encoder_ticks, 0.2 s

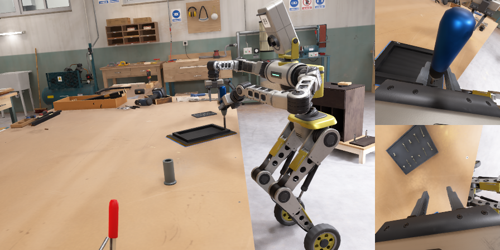R joints 111 81 -102 119 -84 95 136, 352 -354 123, 1 0 -100, -99 14 -1, 45. L joints 73 51 -74 122 -92 39 -7, 414 14 150, 24 -81 -53, -96 -28 0, 34. Torso joints 289. Base. Camera 937 1622 521, -19 -95 -26, -97 22 -8
3305,2974,887,3404,1095,3129,3593,45,2873,2633,1201,3440,997,2493,1967,34,289,0,0,2048

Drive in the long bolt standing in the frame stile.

3305,2974,887,3404,1095,3129,3593,45,2871,2634,1200,3442,994,2492,1968,24,289,0,0,2048
